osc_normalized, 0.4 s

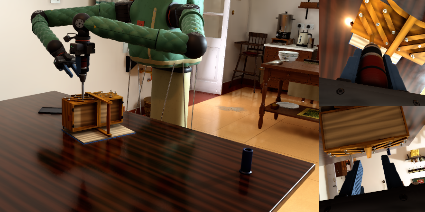R 673 -46 237, 8 83 -56, -99 10 0, 33. L 797 154 306, 0 0 -100, -100 0 0, 35. Camera 1955 1449 631, -78 -57 -27, -60 80 5

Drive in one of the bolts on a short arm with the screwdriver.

[0.000, 0.000, 0.000, 0.000, 0.000, 0.000, 0.39, 0.000, 0.000, 0.003, 0.000, 0.000, 0.000, 0.54]
